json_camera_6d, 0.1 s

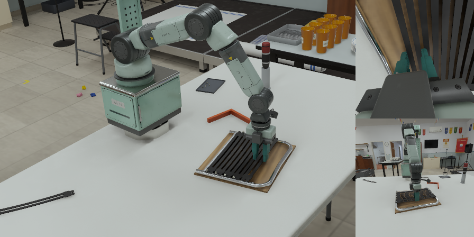R 299 135 1757, 8 88 47, -87 -17 46, 27. Camera 1006, -8 -88 -47
{"arm": {"position": [0.299, 0.135, 1.757], "rotation": [-0.485, 0.445, -0.753, -0.871, -0.169, 0.461], "gripper": 0.027}}

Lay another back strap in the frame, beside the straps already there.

{"arm": {"position": [0.299, 0.135, 1.757], "rotation": [-0.485, 0.445, -0.753, -0.871, -0.169, 0.461], "gripper": 0.042}}
